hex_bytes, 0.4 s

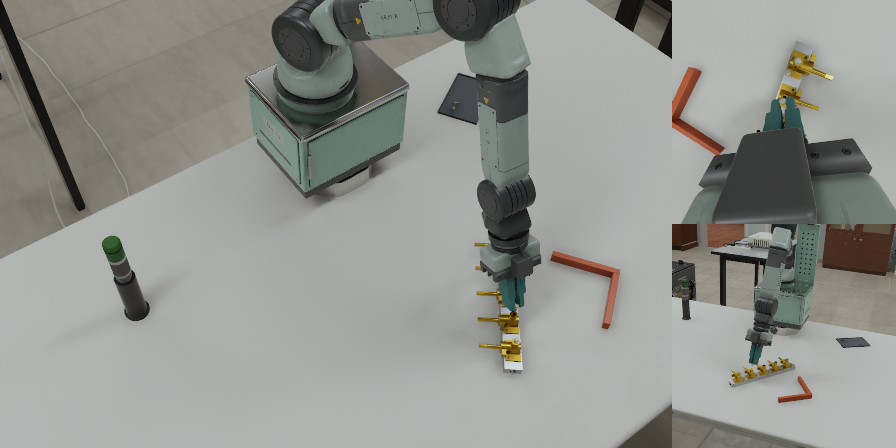R 317 1194 754, 17 92 -35, -90 0 -43, 8. Camera 1276, 0 79 61, 100 0 0

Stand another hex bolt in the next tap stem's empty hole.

7D880185D800800800FEF
